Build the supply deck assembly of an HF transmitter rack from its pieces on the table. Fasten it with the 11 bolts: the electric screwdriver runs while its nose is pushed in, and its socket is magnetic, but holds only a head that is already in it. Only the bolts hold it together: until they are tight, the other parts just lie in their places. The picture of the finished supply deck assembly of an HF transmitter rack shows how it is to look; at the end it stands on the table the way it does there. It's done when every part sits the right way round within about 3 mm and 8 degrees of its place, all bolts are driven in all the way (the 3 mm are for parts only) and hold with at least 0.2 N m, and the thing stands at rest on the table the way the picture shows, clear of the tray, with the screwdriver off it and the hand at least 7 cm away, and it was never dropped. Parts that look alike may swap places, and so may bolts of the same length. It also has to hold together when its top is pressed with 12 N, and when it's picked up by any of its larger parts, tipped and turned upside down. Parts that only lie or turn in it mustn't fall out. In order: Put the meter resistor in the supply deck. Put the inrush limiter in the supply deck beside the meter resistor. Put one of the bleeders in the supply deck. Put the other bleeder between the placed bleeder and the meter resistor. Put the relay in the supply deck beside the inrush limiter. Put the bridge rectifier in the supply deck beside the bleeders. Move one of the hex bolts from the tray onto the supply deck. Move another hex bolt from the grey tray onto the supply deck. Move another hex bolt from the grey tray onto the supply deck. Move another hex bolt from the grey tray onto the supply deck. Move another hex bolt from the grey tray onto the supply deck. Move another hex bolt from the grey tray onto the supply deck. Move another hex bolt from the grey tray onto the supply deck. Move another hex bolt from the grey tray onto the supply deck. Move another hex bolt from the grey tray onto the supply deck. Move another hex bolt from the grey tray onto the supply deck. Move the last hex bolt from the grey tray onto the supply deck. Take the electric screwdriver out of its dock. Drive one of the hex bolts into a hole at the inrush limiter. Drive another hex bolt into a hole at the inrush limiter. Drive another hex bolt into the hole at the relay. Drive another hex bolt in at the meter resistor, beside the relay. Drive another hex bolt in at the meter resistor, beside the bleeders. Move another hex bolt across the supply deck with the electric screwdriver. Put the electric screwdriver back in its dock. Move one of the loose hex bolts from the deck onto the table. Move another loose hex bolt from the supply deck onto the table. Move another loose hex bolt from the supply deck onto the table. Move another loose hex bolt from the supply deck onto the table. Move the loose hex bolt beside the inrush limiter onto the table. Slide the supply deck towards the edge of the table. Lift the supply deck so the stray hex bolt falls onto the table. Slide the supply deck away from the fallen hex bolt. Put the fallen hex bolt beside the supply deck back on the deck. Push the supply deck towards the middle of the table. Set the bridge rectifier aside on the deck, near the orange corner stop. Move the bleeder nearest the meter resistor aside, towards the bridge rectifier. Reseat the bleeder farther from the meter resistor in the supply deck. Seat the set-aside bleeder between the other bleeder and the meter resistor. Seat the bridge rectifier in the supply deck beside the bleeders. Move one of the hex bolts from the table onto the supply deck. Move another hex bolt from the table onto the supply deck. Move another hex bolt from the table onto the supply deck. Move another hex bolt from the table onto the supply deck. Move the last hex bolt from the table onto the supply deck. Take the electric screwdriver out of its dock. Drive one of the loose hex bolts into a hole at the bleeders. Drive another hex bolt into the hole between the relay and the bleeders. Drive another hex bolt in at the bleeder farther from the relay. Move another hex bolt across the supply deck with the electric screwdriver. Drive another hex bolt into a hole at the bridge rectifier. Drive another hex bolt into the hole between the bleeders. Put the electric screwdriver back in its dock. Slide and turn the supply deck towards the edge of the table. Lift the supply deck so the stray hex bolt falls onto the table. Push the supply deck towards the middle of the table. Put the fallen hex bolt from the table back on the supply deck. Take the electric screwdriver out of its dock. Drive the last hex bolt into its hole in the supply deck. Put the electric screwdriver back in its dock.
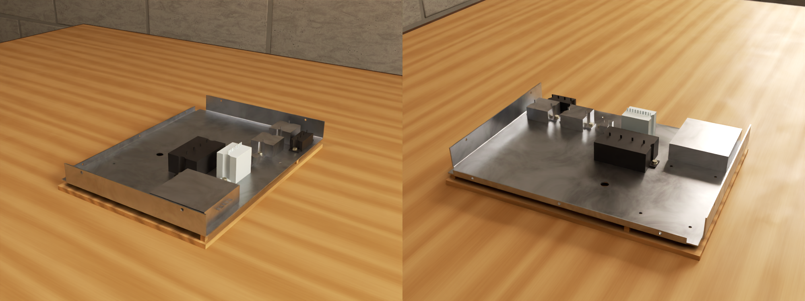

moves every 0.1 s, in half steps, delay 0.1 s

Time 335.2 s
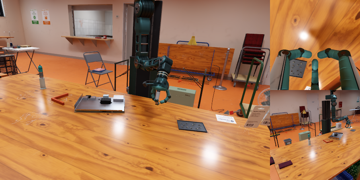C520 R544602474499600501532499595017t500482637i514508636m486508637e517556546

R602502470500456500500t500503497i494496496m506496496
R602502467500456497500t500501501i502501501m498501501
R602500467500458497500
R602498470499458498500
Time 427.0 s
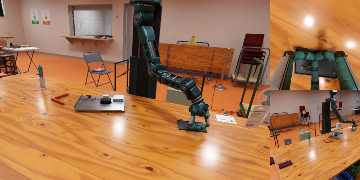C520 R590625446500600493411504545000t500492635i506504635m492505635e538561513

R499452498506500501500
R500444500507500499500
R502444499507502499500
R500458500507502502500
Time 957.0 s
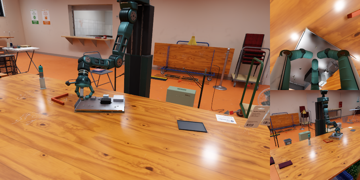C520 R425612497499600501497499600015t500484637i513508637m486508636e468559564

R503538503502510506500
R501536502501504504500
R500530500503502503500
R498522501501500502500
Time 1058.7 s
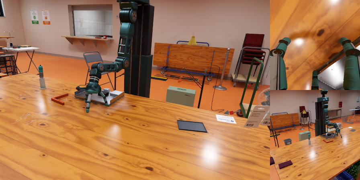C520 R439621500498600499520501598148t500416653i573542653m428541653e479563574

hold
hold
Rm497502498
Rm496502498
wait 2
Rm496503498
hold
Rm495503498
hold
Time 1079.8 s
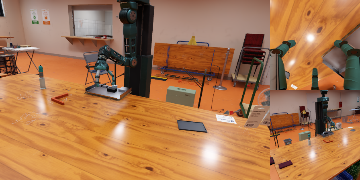C520 R452591522511596474527523594120t500431653i558534653m442534653e495564594

R544474471459470485500t500506500i490494500m510494500
R544474474459470485500t500507499i490494500m510494500
R542474473457470486500t500508499i490494500m510494500
R540474470457470486500t500509500i490494500m510494500
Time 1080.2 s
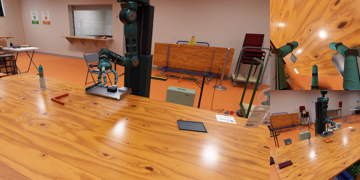C520 R461585515528583451510548587095t500439653i546526653m454526653e499563595

R543474470459470485500t500509500i490494500m510494500
R544474471459470485500t500509500i490494500m510494500
R545472470457470486500t500510500i496497500m504497500
R541470468457470486500t500512500i496498500m504498500
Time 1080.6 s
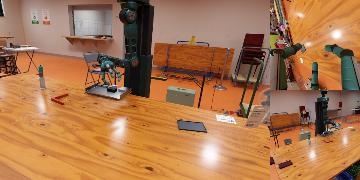C520 R471579508547562437498572570069t500450652i534520653m466520653e498564594

R544472469459470485500t500512500
R544474469459470485500t500502500i494497499m506497499
R544476469459470485500t500504499i491495498m509495498
R541474471460470486500t500506498i490494497m511494497
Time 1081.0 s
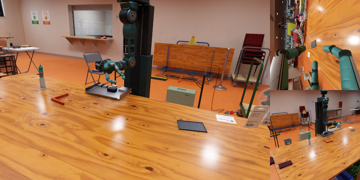C520 R481572502566536435494590544056t500460652i530517652m470517652e492564591

R541474471459470488500t500503500i503502501m497502501
R542472473460470486500
R539476475464474488500
R533482478471478490500
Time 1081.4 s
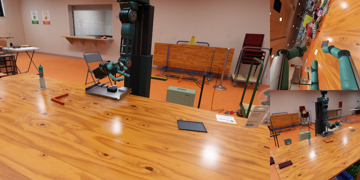C520 R490566496582511444497599514053t500464652i529517652m471517652e484565583

R524488482479484494500
R515492490486490496500
R507498496493494498500
hold
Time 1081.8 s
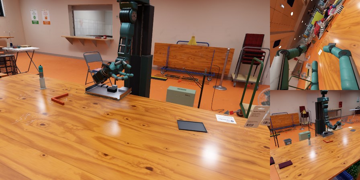C520 R495563493587500452500600500055t500464652i531518653m469518653e479563575

hold
hold
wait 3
R497500500 B498500496
R493498501500502500500 B496500489
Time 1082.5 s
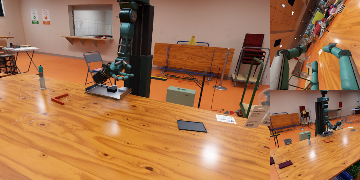C520 R495563493588500452500600500055t500464652i531518653m469518653e479563574

R484498503500504500500 B493500481
R477500504500506500500 B490500473
R474500503500508500500 B487500466
R475498505500508500500 B485501459
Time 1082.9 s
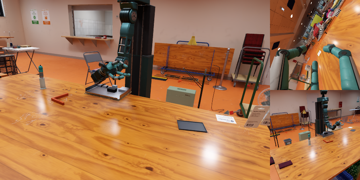C520 R488563496584500446500600500055t500464652i531518653m469518653e478563577

R475498505500506500500 B483501453
R477500506500506500500 B480501447
R478500508500506500500 B478501442
R481500508500506500500 B475501435
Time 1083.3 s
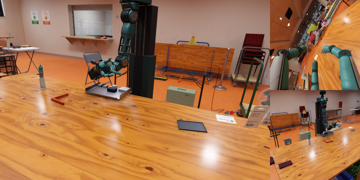C520 R472563505573500431500600500055t500464652i531518653m469518653e478563587

R482498510500506500500 B474502431
R482500510500506500500 B472502426
R485500510 B471502423
R488500507498504501500 B470502421
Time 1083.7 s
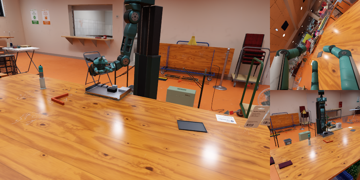C520 R455563524554500416501600500055t500464652i531518653m469518653e481563601

R491500505 B469503417
R492500506500502500500 B468503415
R495498507500502500500 B467503415
R498500504 B467503415
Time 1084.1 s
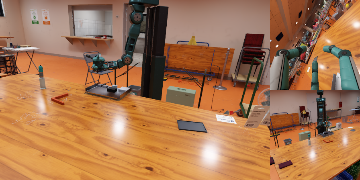C520 R442563549530499405500600499055t500464652i531518653m469518653e487563616

B467503414
B468503415
B469503417
R501500494 B469503419
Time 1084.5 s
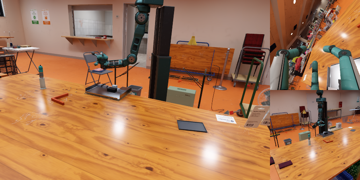C520 R439563577504499400500600499055t500464652i531518653m469518653e499563629

R502500493 B470503422
R505500491500498500500 B471502426
R504500489 B473502429
R501500486500496500500 B474502432
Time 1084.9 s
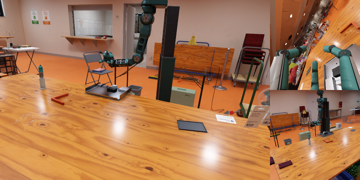C520 R442563600481499402500600499055t500464652i531518653m469518653e513563638

R501500486 B476502437
R502500483500496500500 B478502443
R502500480500494500500 B481502449
R501500479500494500500 B484501455
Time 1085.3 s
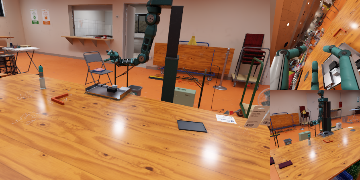C520 R448563616465499406499600500055t500464652i531518653m469518653e525563642

R499502477500494500500 B486501462
R500502474500494497500 B488501468
R501500476500494500500 B491501475
R501500476500494500500 B494501482
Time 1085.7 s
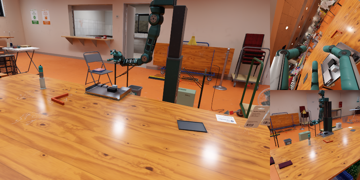C520 R453563622459500409500600500055t500464652i531518653m469518653e532563643

R498500476500494500500 B497501490
R498500476500494500500 B496501495
R499500477500494500500 B486501498
R502500483 B470501499
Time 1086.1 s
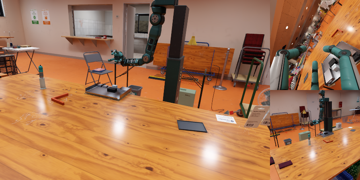C520 R455563620460500408500600500055t500464652i531518653m469518653e534563643

R510496487500498500500 B455501504
R516494484501498502500 B448500506
R511496485501498502500 B447500506
R501500494500498500500 B454500505
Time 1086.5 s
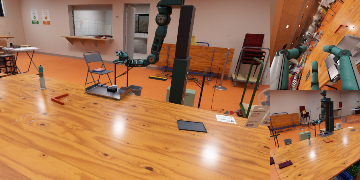C520 R470563612461500408500600500055t500464652i531518653m469518653e549563636

B467500504
B484500505
hold
R492502506
